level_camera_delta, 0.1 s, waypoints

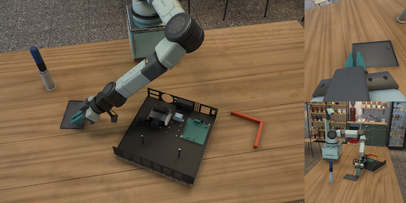R -324 850 625, -78 63 -4, -6 -1 100, 12. Camera 892, -2 76 64, 100 2 0

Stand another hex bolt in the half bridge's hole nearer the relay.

R501507501500494500500
